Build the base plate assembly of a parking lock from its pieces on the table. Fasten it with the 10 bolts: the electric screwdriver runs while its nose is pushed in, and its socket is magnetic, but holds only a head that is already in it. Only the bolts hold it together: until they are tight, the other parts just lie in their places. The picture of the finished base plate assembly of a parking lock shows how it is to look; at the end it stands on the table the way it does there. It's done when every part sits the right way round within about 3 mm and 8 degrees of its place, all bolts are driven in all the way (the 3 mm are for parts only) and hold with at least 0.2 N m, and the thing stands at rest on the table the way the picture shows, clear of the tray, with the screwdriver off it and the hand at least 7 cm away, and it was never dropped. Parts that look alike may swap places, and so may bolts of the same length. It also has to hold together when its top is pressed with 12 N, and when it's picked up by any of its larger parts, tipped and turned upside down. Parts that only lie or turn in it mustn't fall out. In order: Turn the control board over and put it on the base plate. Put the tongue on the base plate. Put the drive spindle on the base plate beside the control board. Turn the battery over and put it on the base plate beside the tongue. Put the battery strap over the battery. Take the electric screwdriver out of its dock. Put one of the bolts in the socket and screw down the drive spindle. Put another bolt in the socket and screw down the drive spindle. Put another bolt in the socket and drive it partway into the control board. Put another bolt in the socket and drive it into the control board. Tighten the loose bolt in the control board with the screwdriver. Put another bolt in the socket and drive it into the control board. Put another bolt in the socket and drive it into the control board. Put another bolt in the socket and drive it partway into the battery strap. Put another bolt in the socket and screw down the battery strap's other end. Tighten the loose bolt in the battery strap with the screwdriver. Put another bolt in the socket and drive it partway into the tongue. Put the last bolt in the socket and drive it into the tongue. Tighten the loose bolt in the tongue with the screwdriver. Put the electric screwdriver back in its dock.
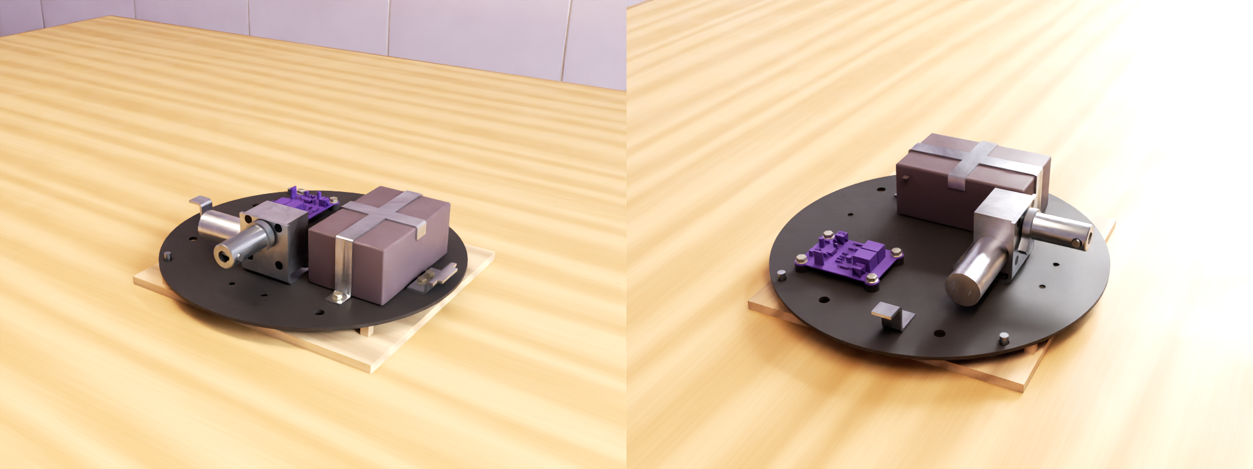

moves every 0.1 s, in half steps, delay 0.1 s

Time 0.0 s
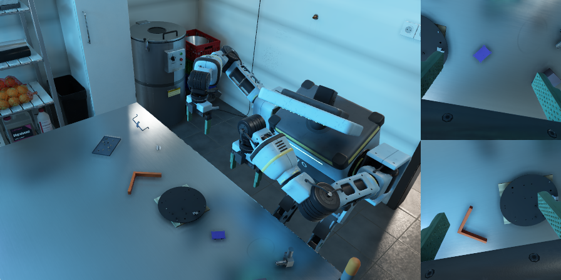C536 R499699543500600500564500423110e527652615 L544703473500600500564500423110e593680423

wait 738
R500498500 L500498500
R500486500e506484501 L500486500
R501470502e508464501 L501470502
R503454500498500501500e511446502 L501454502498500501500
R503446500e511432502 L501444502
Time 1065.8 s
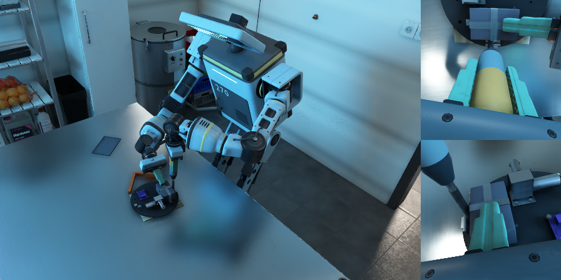C536 R463758513548538421415499448000e462729629 L475734514497600498466501594034e551688496

hold
hold
hold
hold
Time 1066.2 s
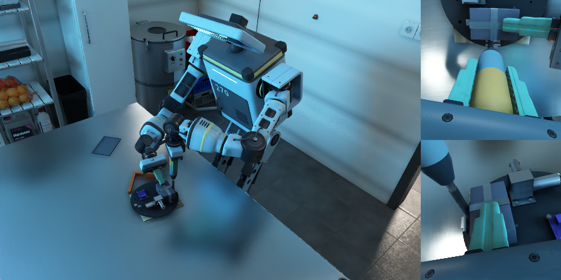C536 R463758513548538421415499448000e462729629 L475734514497600498466501594034e551688496

hold
hold
hold
hold
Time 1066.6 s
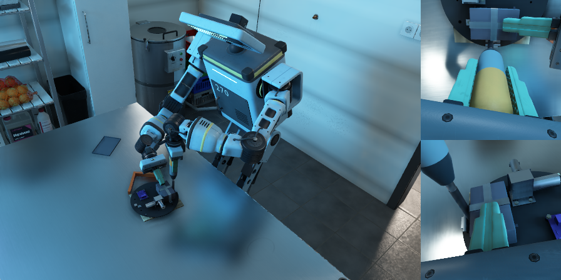C536 R463758513548538421415499448000e462729629 L475734514497600498466501594034e551688496

hold
hold
hold
hold
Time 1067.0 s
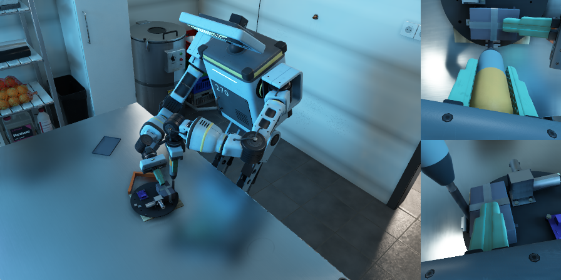C536 R463758513548538421415499448000e462729629 L475734514497600498466501594034e551688496

L499484498500498503500
L499484498500492503500
L499484498500484503500
L499484498500476503500
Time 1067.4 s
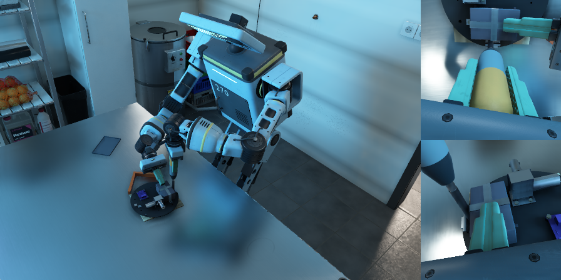C536 R463758513548538421415499448000e462729629 L475734514497600498465500594034e551688495

L500484500500472503500
L498484501500468503500
L497484500500464503500
L499484498501462502500
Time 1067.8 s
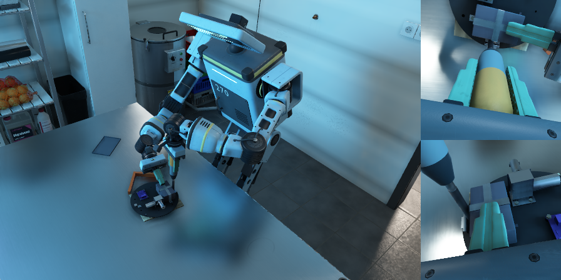C536 R463758513548538421415499448000e462729629 L475734514496600498445500584034e551689496

L499484498500462503500
L500484500500462503500
L500484500500466503500
L497484500500480503500
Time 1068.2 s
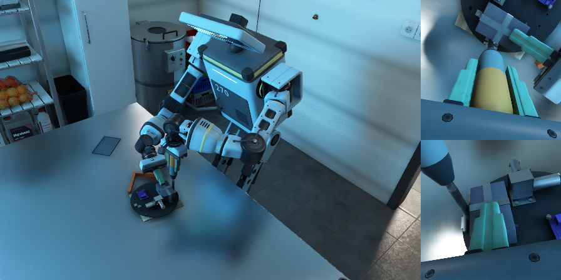C536 R463758513548538421415499448000e462729629 L475734514497600497424499565034e551690496

L497484500
hold
hold
hold
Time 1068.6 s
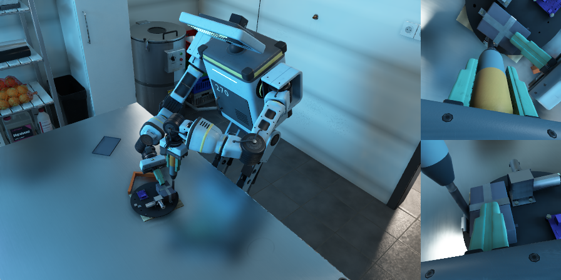C536 R463758513548538421415499448000e462729629 L475734514497600497418499558034e551690496

hold
hold
hold
hold
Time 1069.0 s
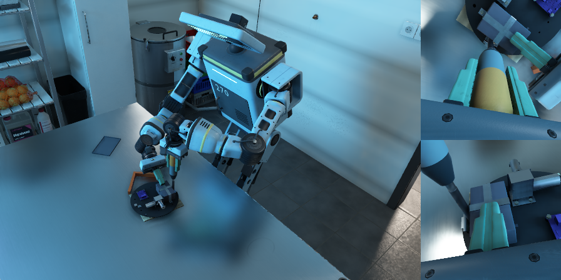C536 R463758513548538421415499448000e462729629 L475734514497600497418499558034e551690496

hold
hold
hold
hold
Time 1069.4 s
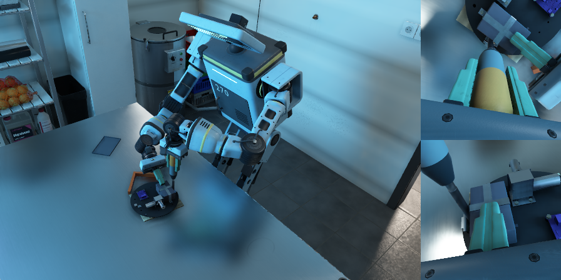C536 R463758513548538421415499448000e462729629 L475734514497600497418499558034e551690496

hold
hold
hold
hold
